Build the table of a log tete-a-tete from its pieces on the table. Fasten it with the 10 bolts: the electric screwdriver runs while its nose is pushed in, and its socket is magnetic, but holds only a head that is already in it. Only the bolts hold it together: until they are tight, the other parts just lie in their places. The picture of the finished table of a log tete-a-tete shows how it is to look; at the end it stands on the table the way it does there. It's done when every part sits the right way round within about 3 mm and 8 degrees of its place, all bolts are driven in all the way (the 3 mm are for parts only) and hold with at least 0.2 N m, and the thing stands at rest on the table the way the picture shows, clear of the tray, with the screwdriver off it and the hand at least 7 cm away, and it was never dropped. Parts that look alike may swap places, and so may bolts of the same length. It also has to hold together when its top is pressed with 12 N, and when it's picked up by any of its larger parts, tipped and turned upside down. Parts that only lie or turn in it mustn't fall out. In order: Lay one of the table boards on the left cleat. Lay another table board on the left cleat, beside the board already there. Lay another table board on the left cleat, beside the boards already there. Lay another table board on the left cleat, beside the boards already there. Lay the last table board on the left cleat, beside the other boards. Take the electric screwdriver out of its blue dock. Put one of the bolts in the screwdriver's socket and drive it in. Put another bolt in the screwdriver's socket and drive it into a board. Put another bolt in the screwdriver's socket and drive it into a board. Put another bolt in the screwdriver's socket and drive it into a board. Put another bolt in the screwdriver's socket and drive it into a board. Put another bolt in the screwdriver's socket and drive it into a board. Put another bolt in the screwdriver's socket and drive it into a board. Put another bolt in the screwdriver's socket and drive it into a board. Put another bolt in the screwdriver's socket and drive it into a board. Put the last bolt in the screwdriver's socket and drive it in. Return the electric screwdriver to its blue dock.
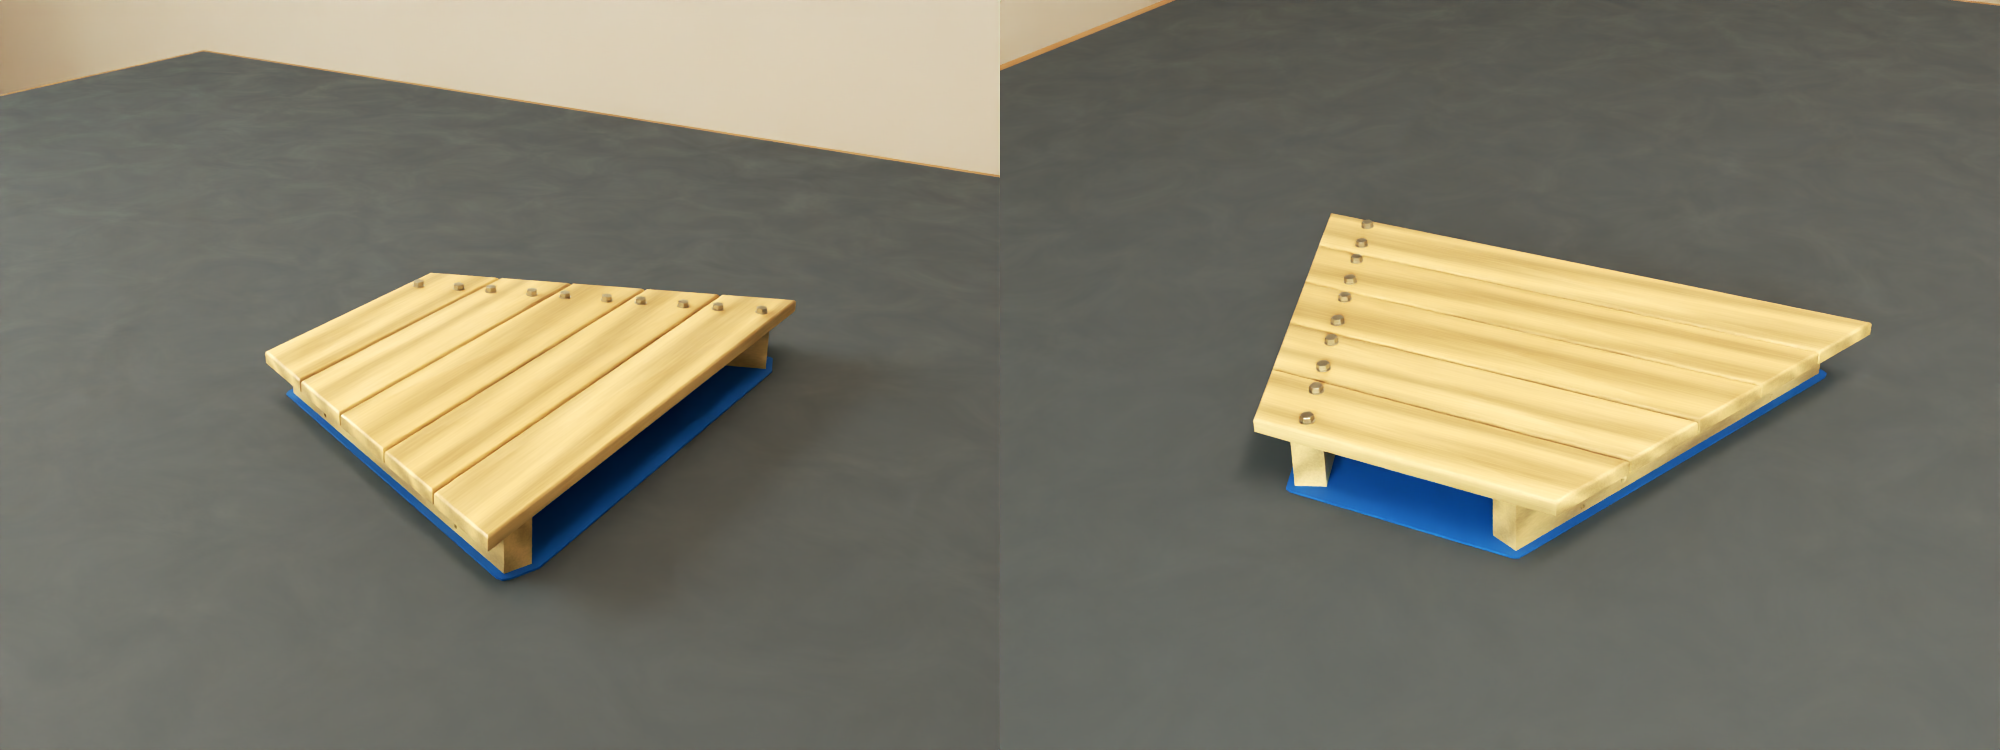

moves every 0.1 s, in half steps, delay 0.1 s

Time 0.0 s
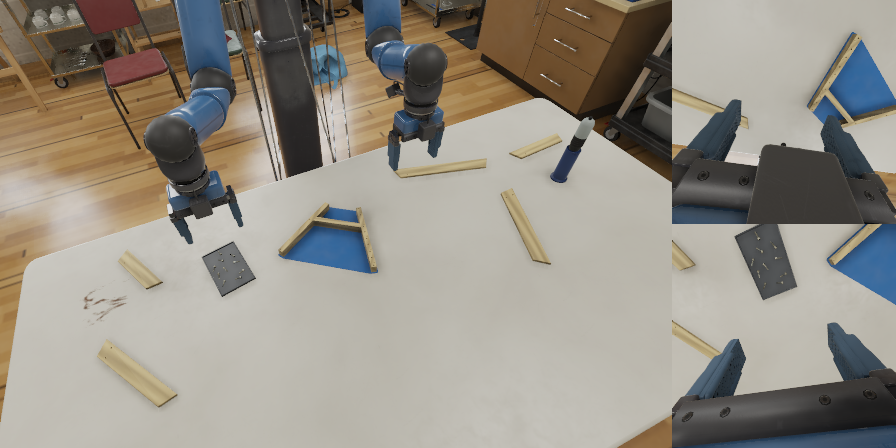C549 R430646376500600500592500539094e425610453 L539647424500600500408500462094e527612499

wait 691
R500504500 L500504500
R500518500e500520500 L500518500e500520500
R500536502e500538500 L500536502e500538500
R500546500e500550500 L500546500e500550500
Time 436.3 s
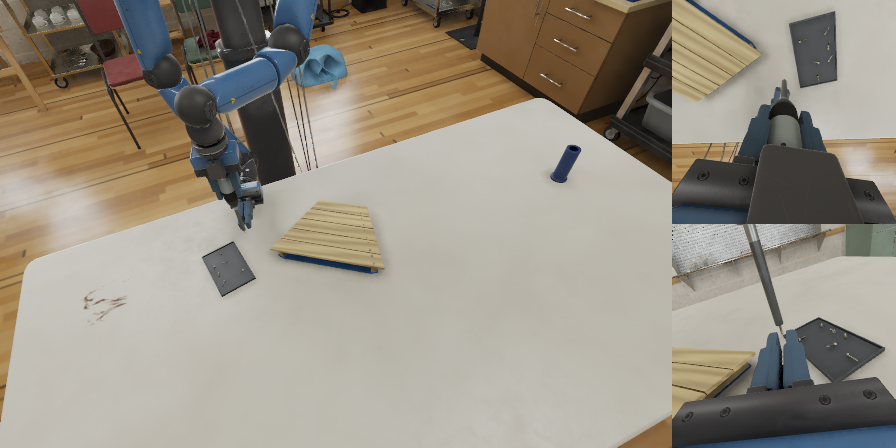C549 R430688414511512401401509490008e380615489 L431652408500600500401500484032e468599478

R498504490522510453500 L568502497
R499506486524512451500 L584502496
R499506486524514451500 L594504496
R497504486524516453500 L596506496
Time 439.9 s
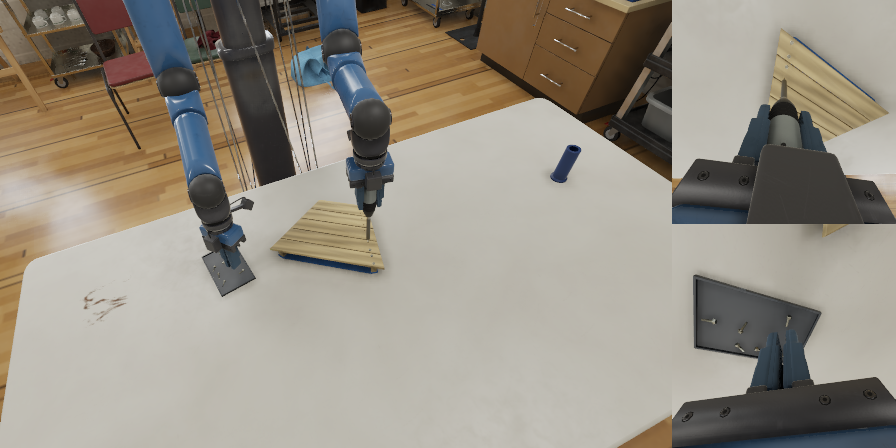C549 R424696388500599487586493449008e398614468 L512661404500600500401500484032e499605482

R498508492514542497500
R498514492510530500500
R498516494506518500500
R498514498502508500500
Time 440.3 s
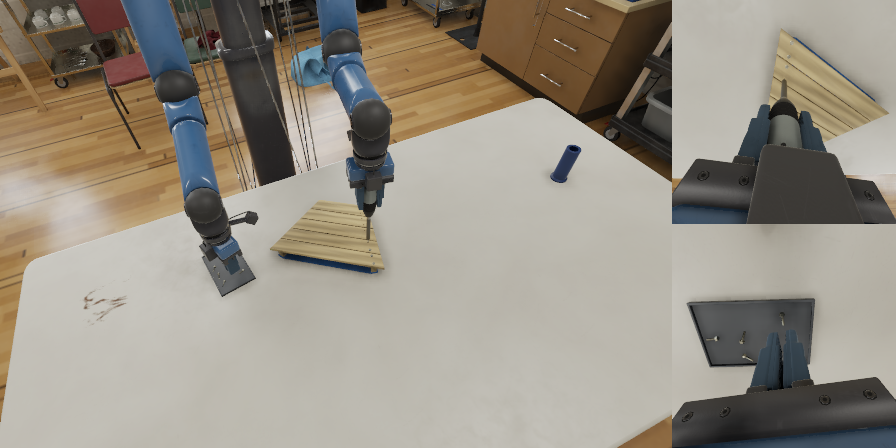C549 R424698386500600499565499424008e401612459 L512661404500600500401500484032e499605482

R500508500
hold
R500500502
hold
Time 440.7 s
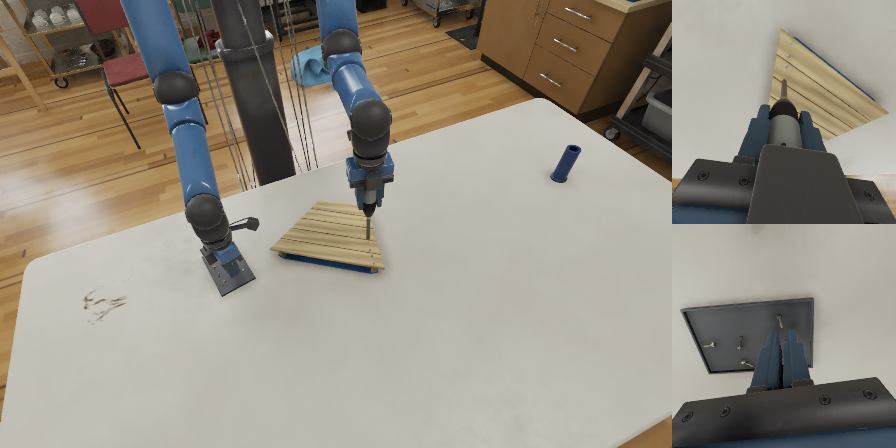C549 R423700386499600500563500422008e401611457 L512661404500600500401500484032e499605482

hold
hold
hold
hold
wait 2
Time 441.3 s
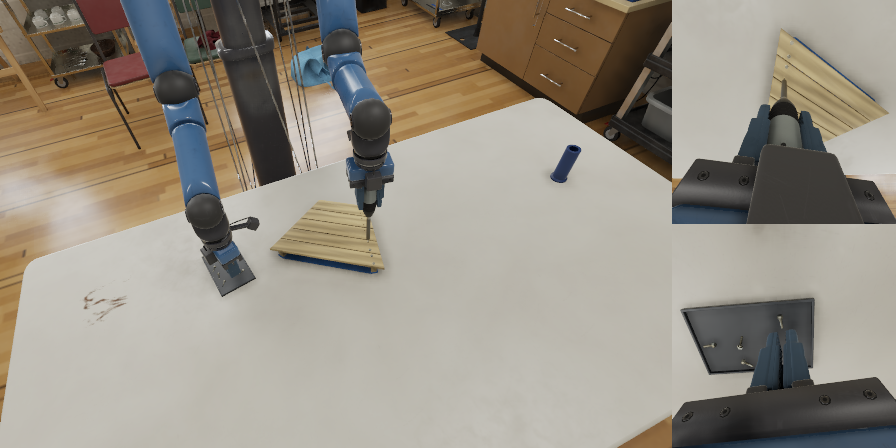C549 R423701386500600500563500422008e401611457 L512661404500600500401500484032e499605482

hold
hold
hold
hold
R500498500
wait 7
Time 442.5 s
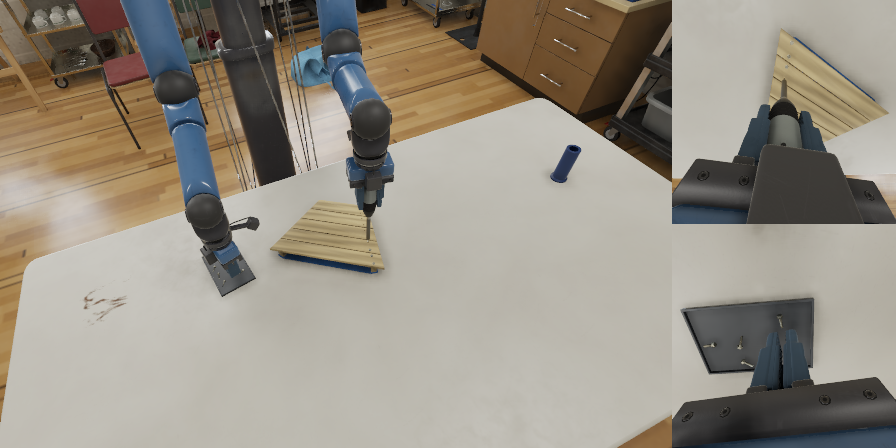C549 R423700386500600500563500422008e401611457 L512661404500600500401500484032e499605482

hold
hold
hold
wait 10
R502504502 L500504500
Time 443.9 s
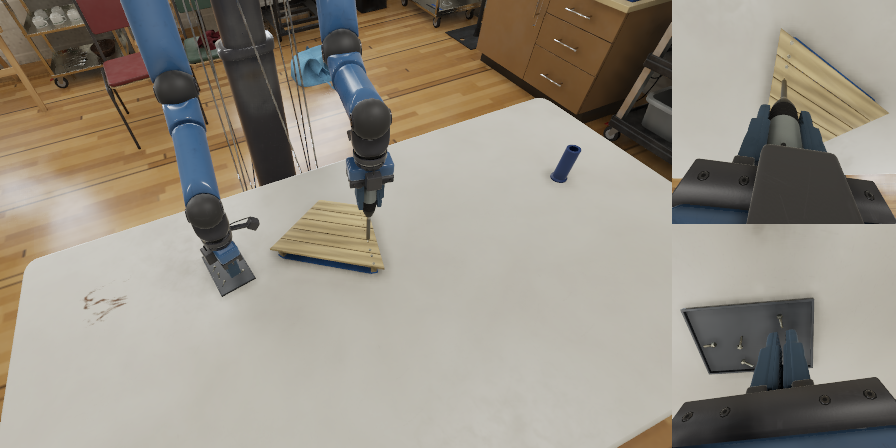C549 R423700386500600500563500422008e401611457 L512661404500600500401500484032e499605482

R504510504 L500512498
R504514506
R504516506 L500502500
R504512502 L500498502
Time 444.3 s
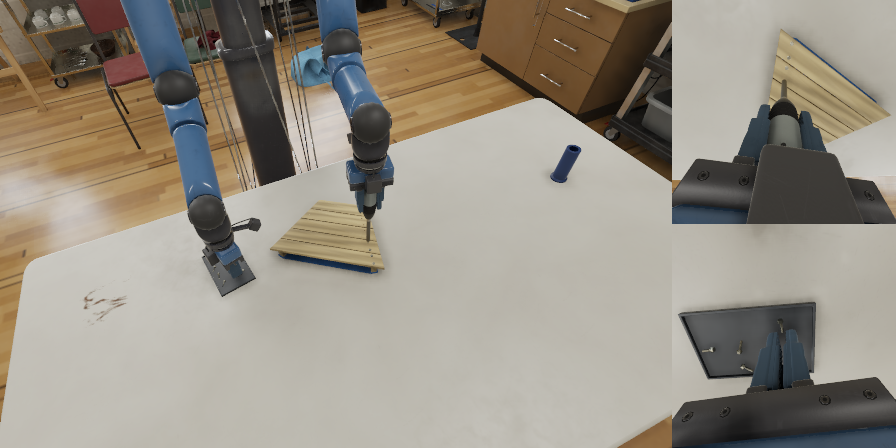C549 R424703387499600500563500422008e401611456 L512663403500600500401500484032e499605482

R502508500
R500506500
R500506502
R500504502
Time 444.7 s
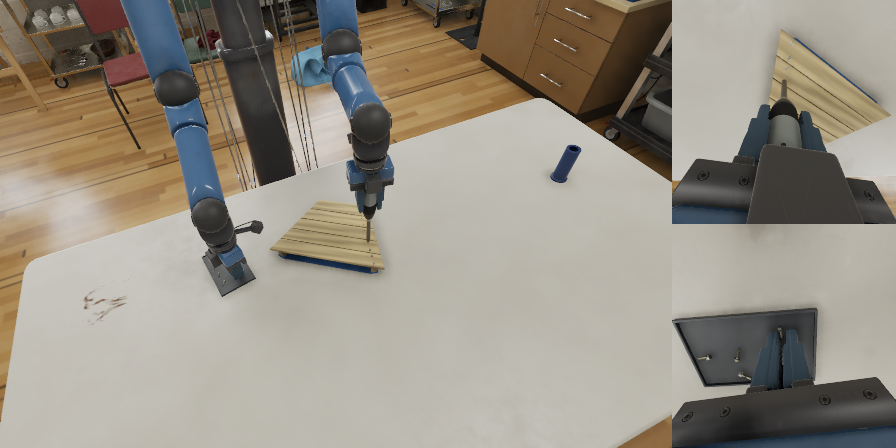C549 R425705387499600500563500422008e402611455 L512663403500600500401500484032e499605482

R500502500
R500502500500502500492
hold
hold
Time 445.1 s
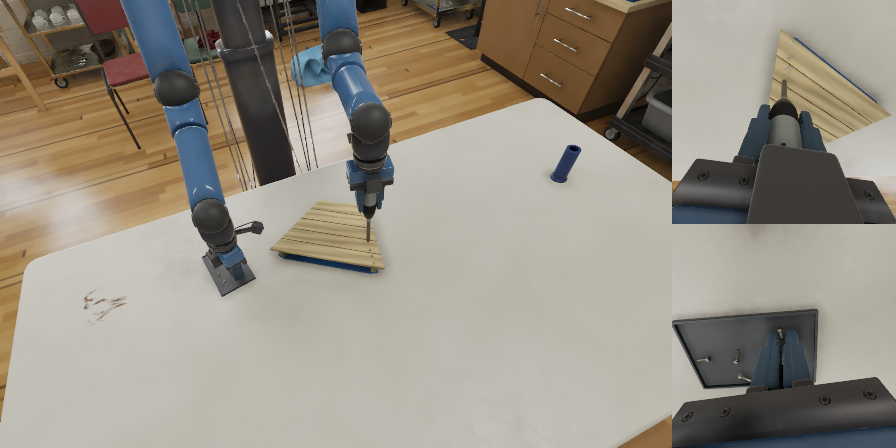C549 R425705387500600500562500422008e402610455 L512663404500600500401500484032e499605482

hold
hold
hold
R498502502
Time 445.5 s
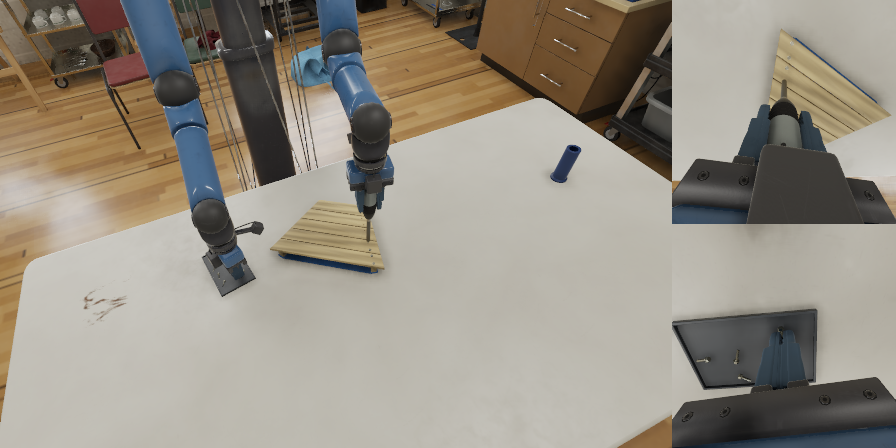C549 R425705387500600500562500422002e402611455 L512663403500600500401500484032e499605482

hold
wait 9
R498498502 L500498500
R498492502 L500500500
R500480502500496500500 L500504500
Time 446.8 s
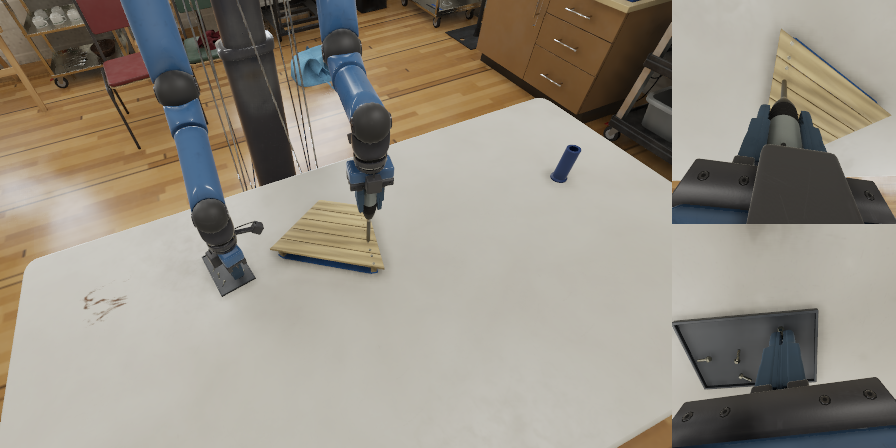C549 R425705387500600500562500422002e402611455 L512663403500600500401500484032e499605482

R502472502498490500500 L500506502
R502474504494482500500 L500504502
R500480506490470500500 L500508502
R502486506486458501500 L500510502
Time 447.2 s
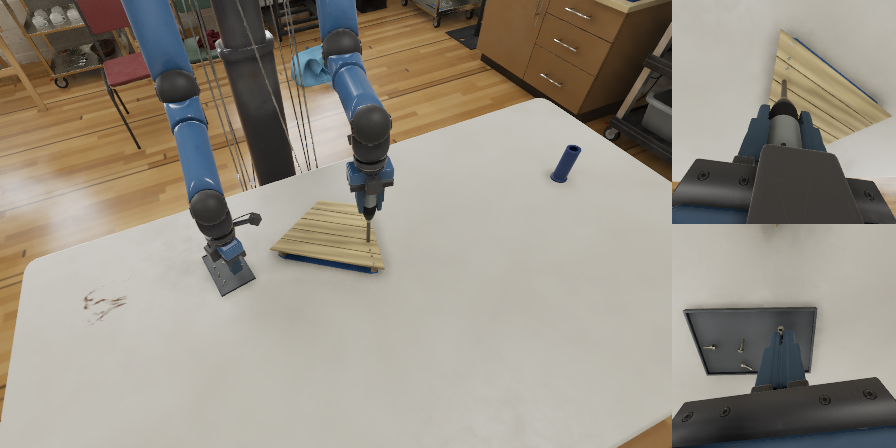C549 R425700388500600496570498429002e401612459 L512664403500600500401500484032e499605482

R504492506482452503500 L500510502
R504498506480448505500 L500510500
R502500506480446507500 L500510500
R502498508480448509500
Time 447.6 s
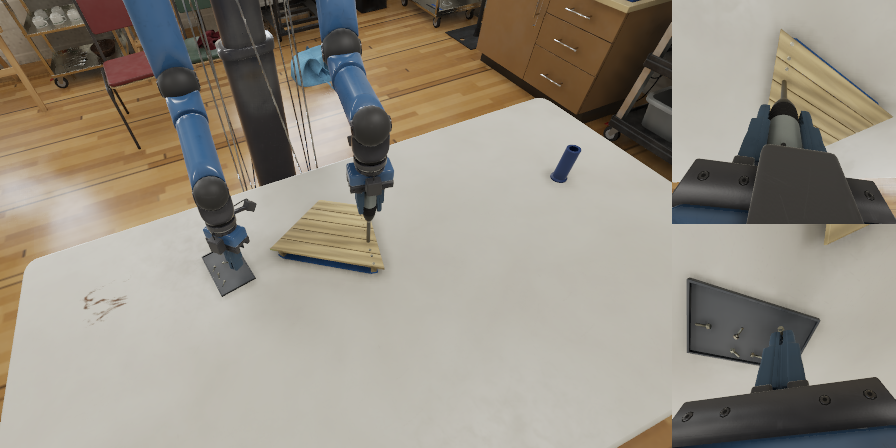C549 R426698389501599483592492461002e398615469 L512665403500600500401500484032e499605482

R502498508480448509500
R502496506480448511500
R504496506479450513500 L498508502
R504496508479450517500
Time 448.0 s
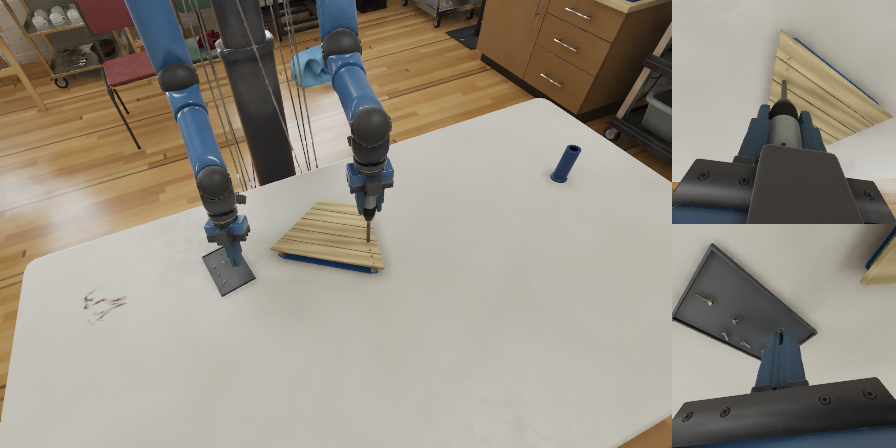C549 R426697391503595469600497502002e395616478 L512665403500600500401500484032e499605482

R502496508479450519500
R502496508479452519500 L500510500
R504496508479454521500
R504496506479454523500
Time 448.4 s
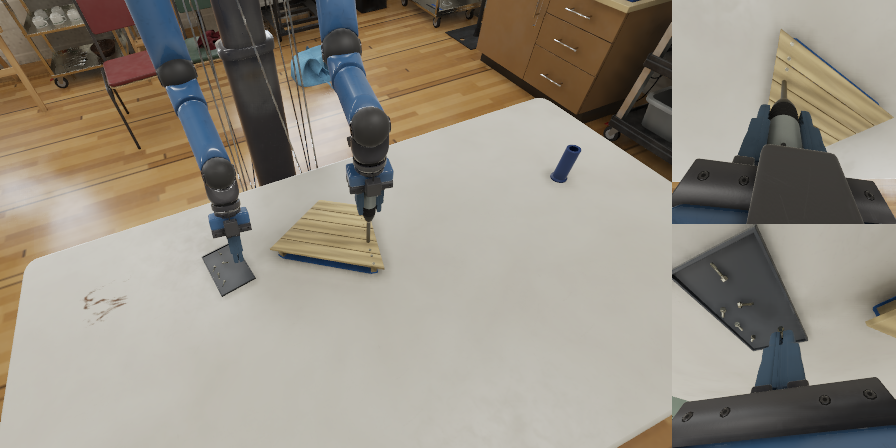C549 R427697393505589455591515538002e392616486 L512665403500600501401500484032e499605482

R502496506479454525500
R502494508479454525500
R502494508479456527500 L500510502
R504494508477458529500
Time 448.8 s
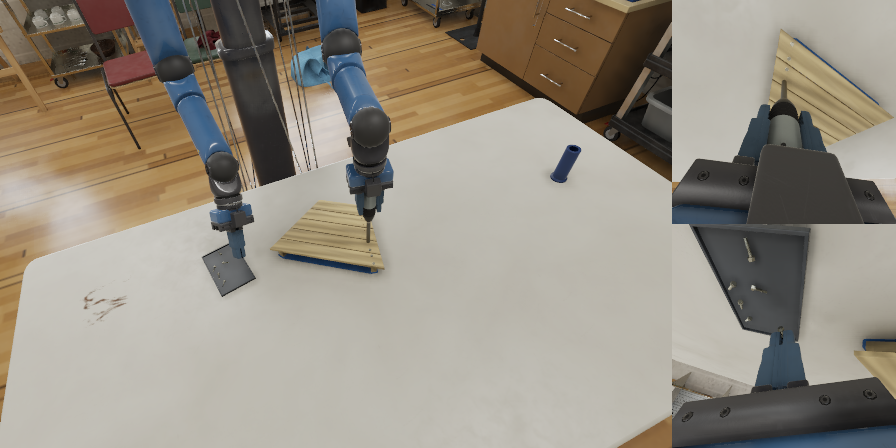C549 R428695395507582443567539563002e388616492 L512665403500600501401500484032e499605482

R504494508477458531500
R504496508478460533500
R504496508478462533500
R502496510478464535500
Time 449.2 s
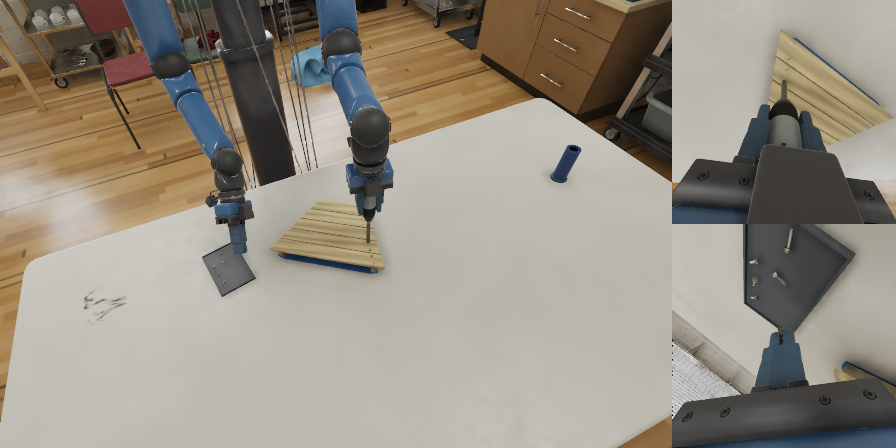C549 R429694396508572431533564570002e385615496 L512665403500600500401500484032e499605482

R502496510476464537500
R502494508476466537500 L498510500
R502494508478468539500
R502494508478468541500
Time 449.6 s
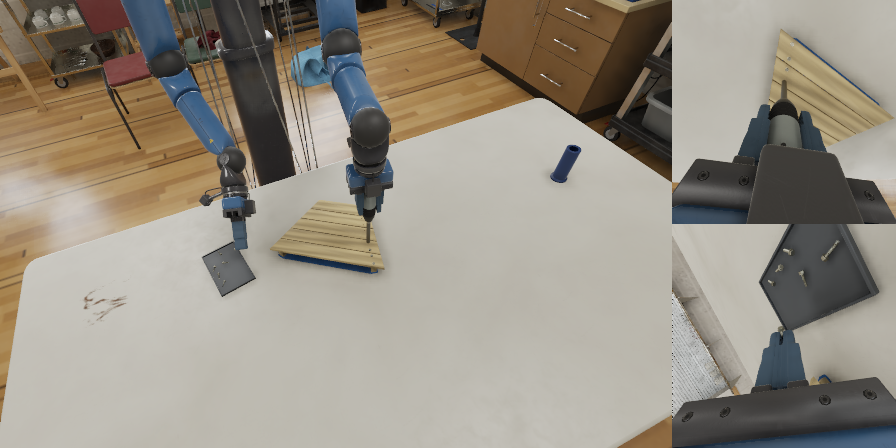C549 R429693399509561421493579560002e382615498 L512666403500600501401500484032e499605482

R502494508476470541500
R502494508476472543500 L500508502
R504494510476474543500
R502492510476476545500
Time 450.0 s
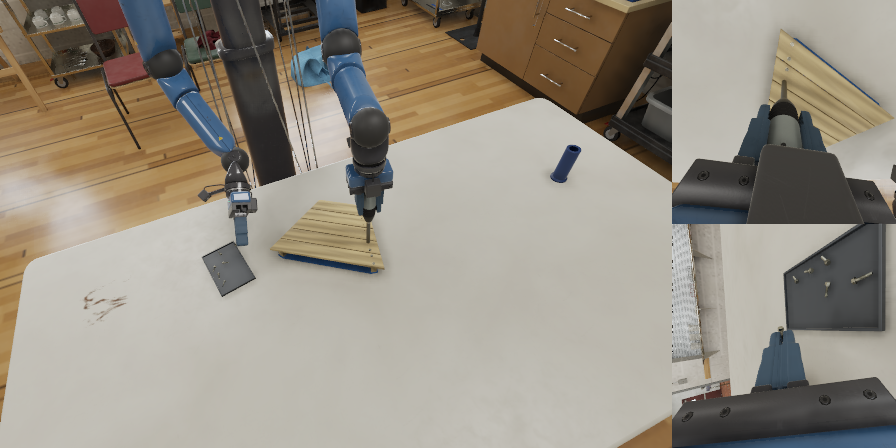C549 R430692401510549413455580540002e380614498 L512665403500600500401500484032e499605482

R502492510476476545500 L500510500
R502492510476478545500
R502494510474482547500
R504494508474484549500
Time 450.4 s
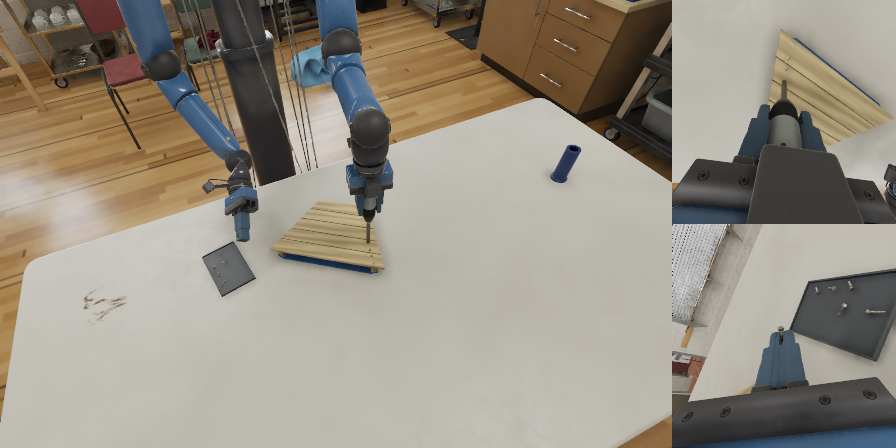C549 R430690404511535407424563515002e379614496 L512666403500600501401500484032e499605482

R504494508476484549500
R502494510476486549500
R502492510476488549500
R502494510478492545500
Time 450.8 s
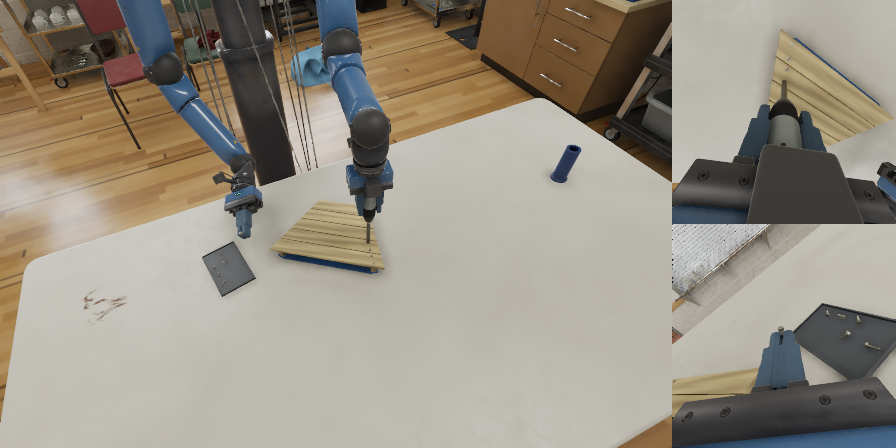C549 R431689406511520403405530495002e381615492 L512666403500600501401500484032e499605482

R502494508480494539500
R502496506485494531500
R502498504491496520500
L500508502
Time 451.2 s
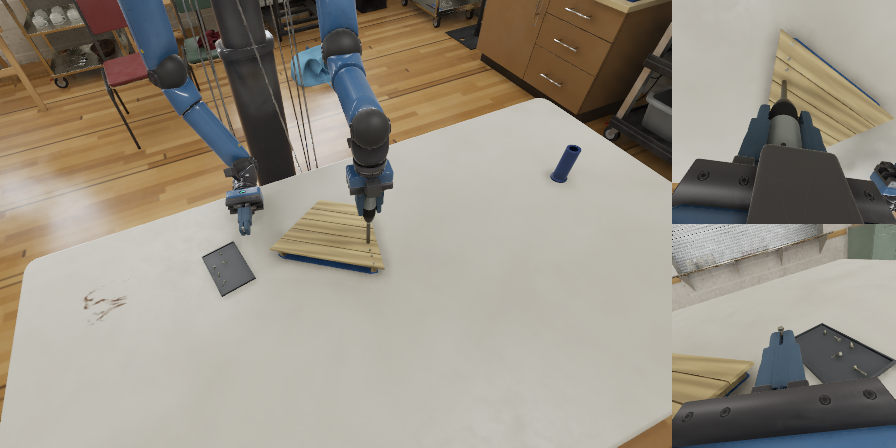C549 R431688408512510401401502488002e384616489 L512666403500600501401500484032e499605482

R500500500498500502500
hold
hold
hold
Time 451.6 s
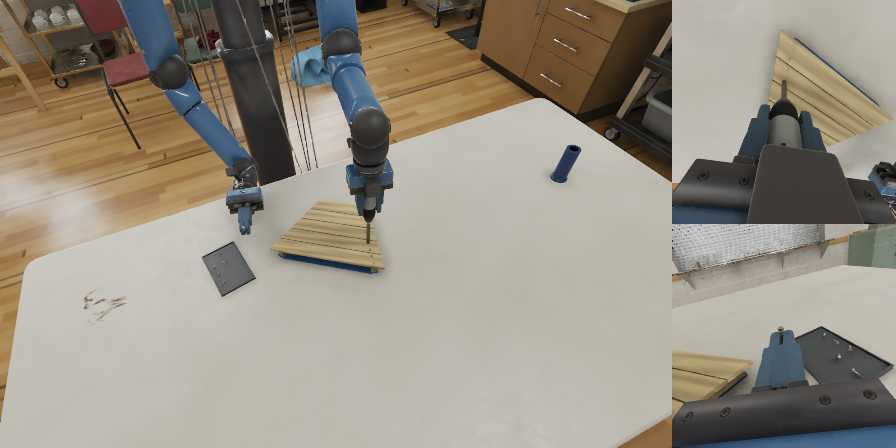C549 R431687408512509401401500488002e385616488 L512666403500600500402500483032e499605482

hold
hold
hold
hold
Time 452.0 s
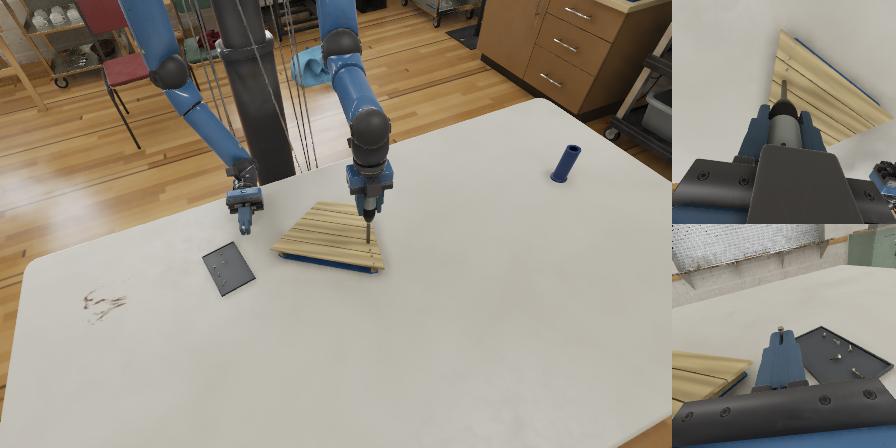C549 R431687408512509401401500488002e385616488 L512666403500600500401500484032e499605482

L500494500
L500480500
L500482502
hold
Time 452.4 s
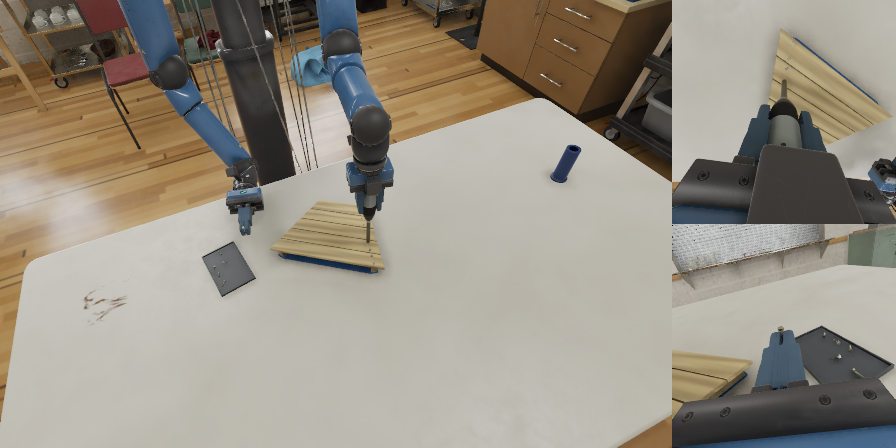C549 R431688408512509401401500488002e385616488 L512663403500600500401500484032e499605482

L500496502
hold
hold
hold
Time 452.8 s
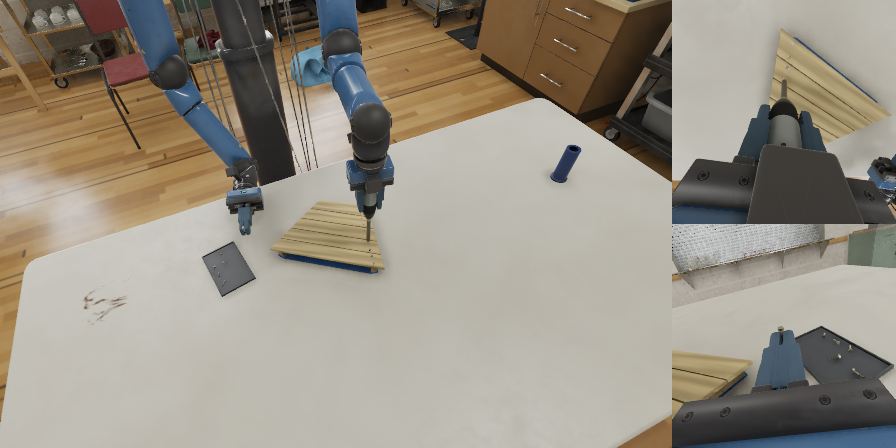C549 R431687408512509401401500488002e385616488 L512663404500600500401500484032e499605482

hold
hold
hold
hold
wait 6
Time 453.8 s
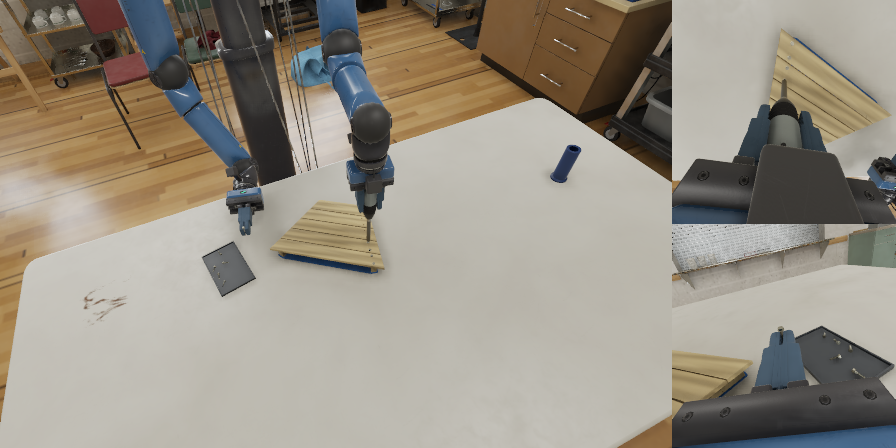C549 R431688408512509401401500488002e385616488 L512663404500600500401500484032e499605482

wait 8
L500494500
L498486500
L490476500
L470470503
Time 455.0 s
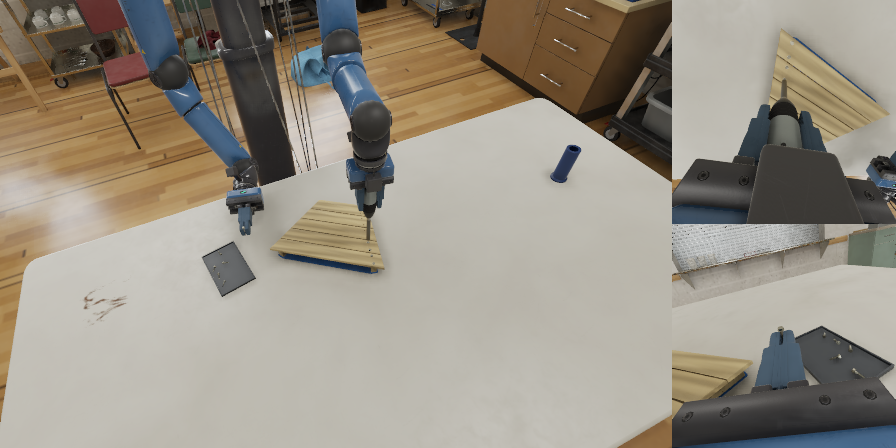C549 R431688408512509401401500488002e385616488 L511661404500600500401500484032e499605482

L448470506
L426474505
L410480504
L406482506
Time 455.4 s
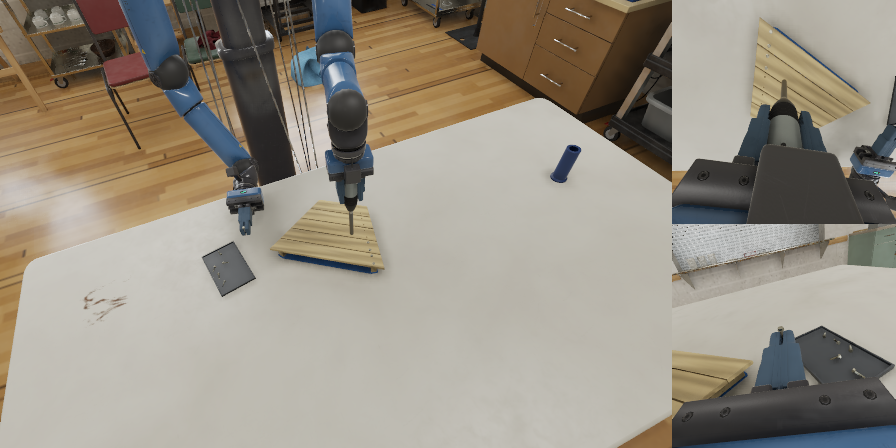C549 R431688408512509401401500488002e385616488 L498655404500600500401500484032e495606483

L408482506
L408482506
L408482506
L410482504
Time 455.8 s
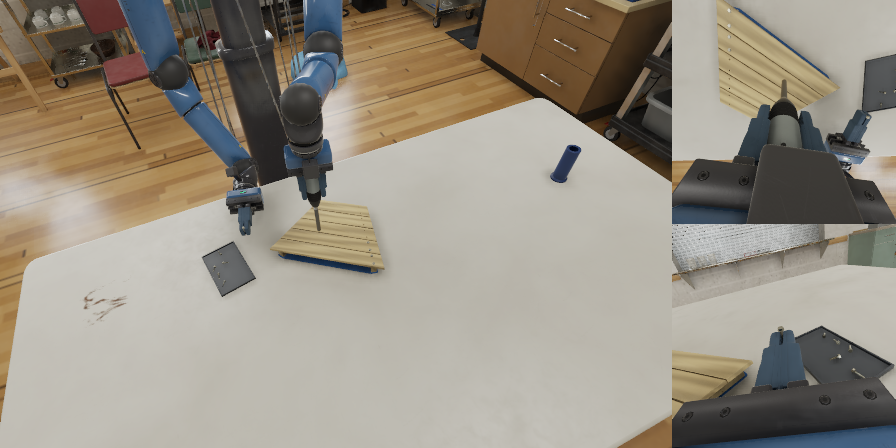C549 R431688408512509401401500488002e385616488 L477652406500600500401500484032e488606484

L410482504
L408484506
L408484506
L408484506
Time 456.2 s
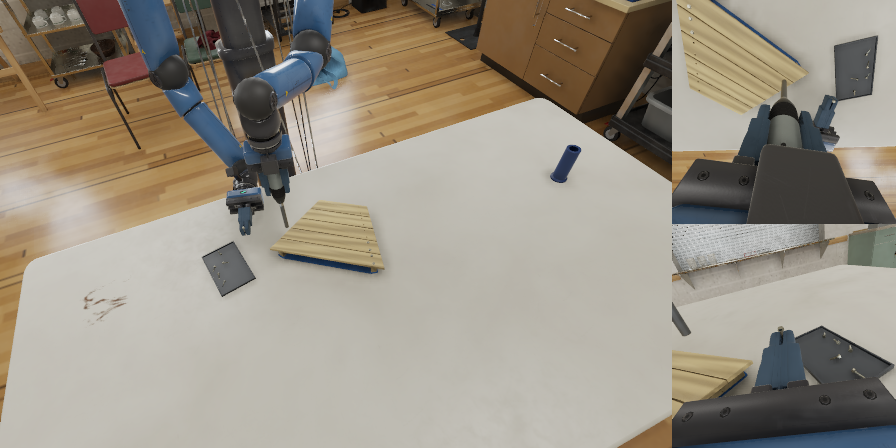C549 R431688408512509401401500488002e385616488 L457649407500600500401500484032e480605482

L410484506
L418488504
L430494503
L448500504
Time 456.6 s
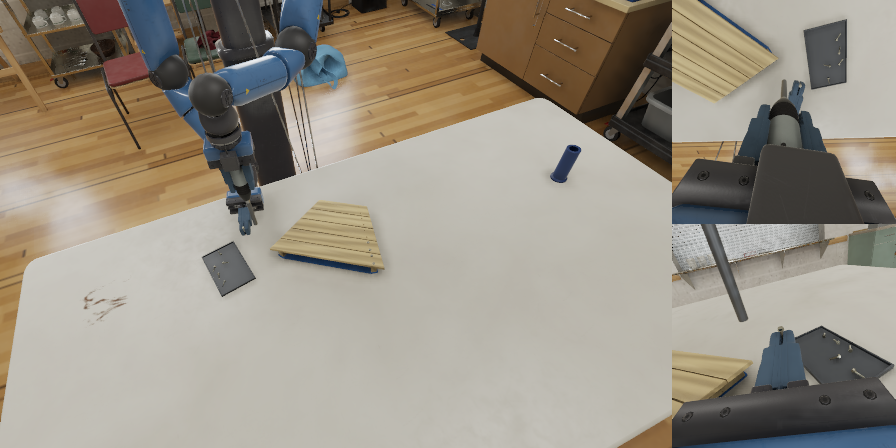C549 R431688408512509401401500488002e385616488 L438646408500600501401500484032e472601479

L466502502
L480504503
L492502502
hold
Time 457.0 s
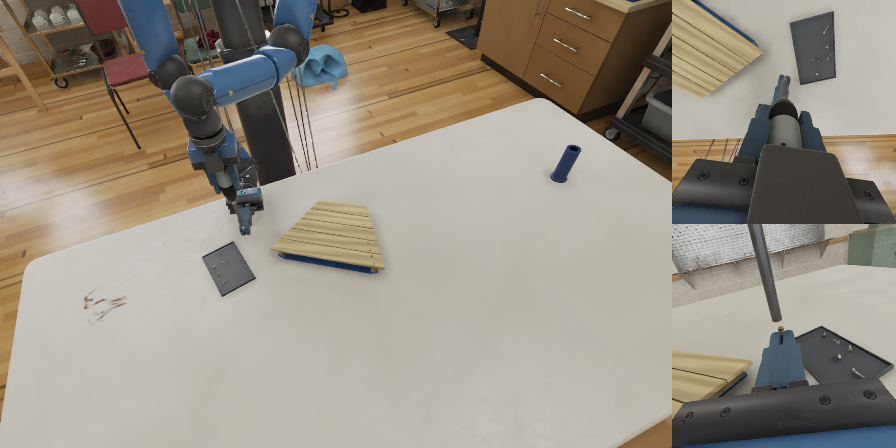C549 R431688408512509401401500488002e385616488 L431647408500600501401500484032e468599478

L500498500
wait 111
L498500500
L498502500
L500504500
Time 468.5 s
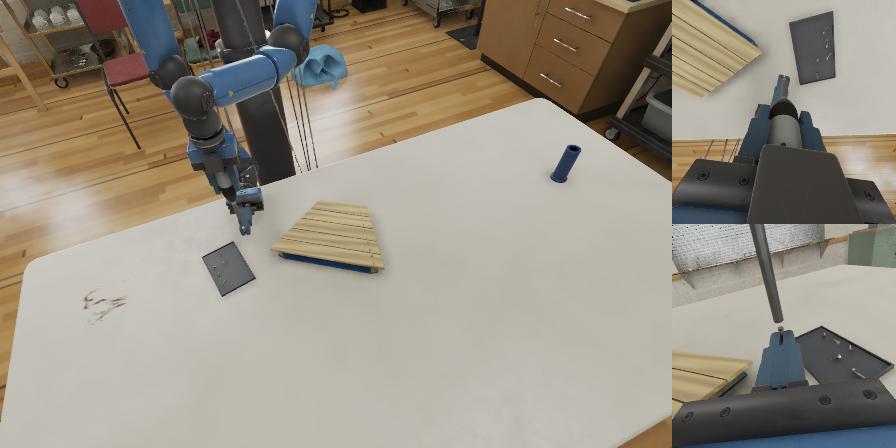C549 R431688408512509401401500488002e385616488 L431648408500600501401500484032e468599478

L500506500
L500506500
hold
L500500502
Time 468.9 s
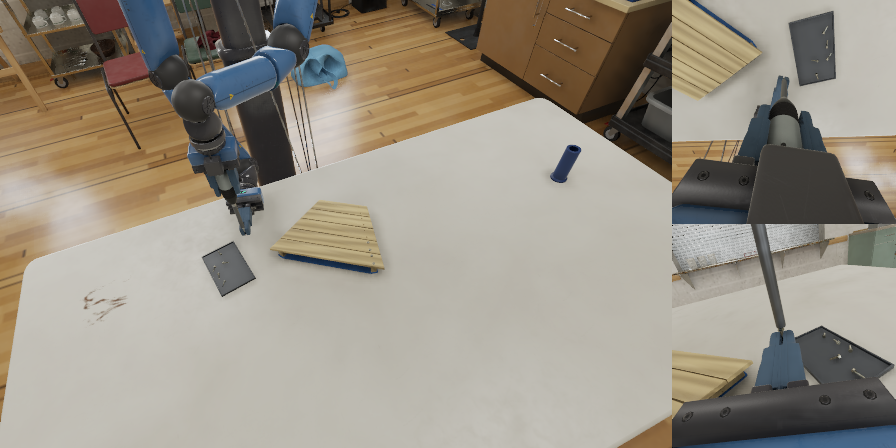C549 R431688408512509401401500488002e385616488 L430649408500600501401500484032e468599478

L500500502
L500502502
L500504500
R502498500500500500500 L500506500
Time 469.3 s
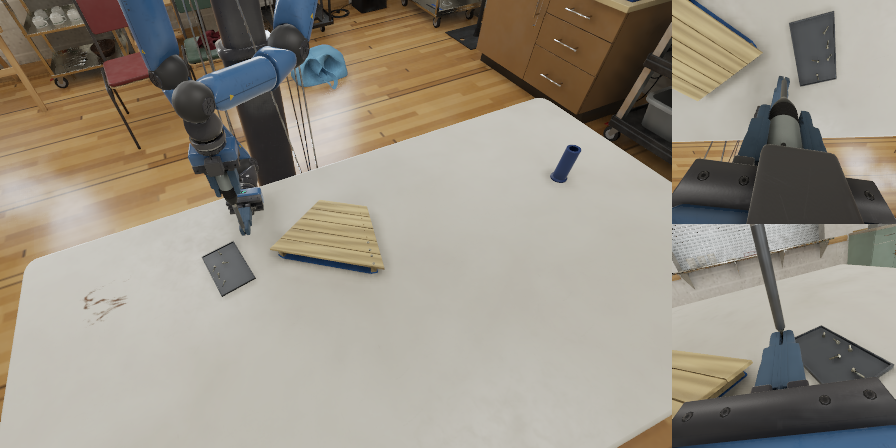C549 R431688408512509401401500488002e385616488 L431650408500600500401500484032e468599478

R502496500 L500508500
L500510500
L500510500
hold
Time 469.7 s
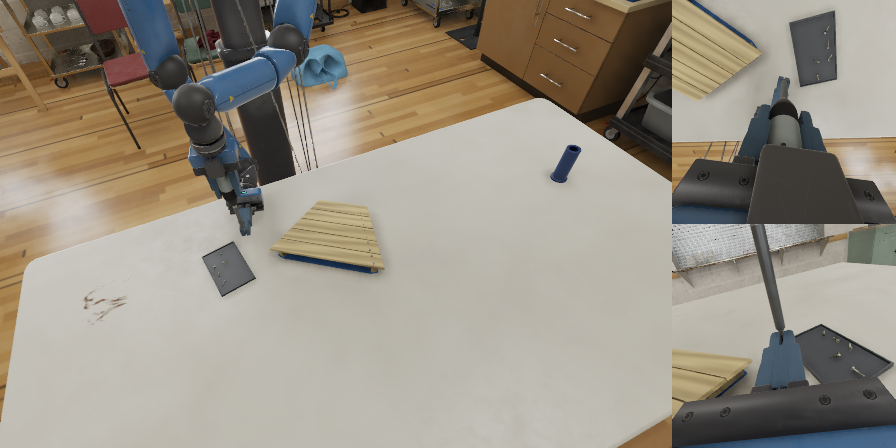C549 R431688408512510401401500488002e385616489 L431651408500600501401500484032e467599478

hold
L500502502
L500500502
L500500502
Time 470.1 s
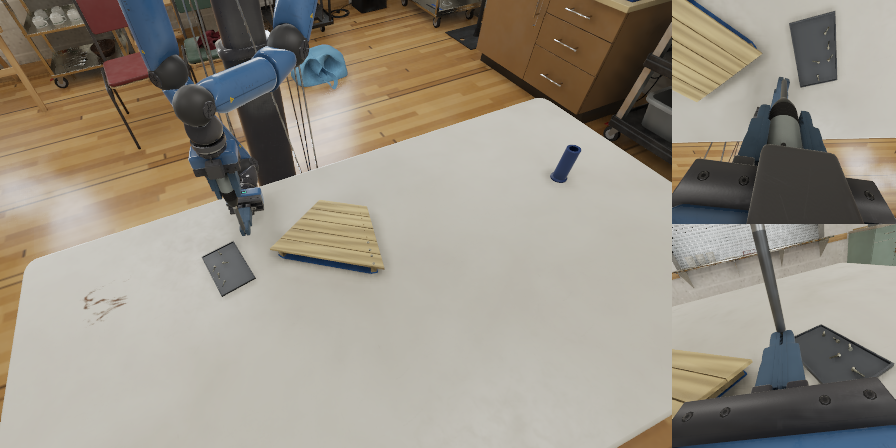C549 R431688408512510401401500488001e385616489 L431651408500600501401500484032e467599478

L498500502
hold
hold
hold
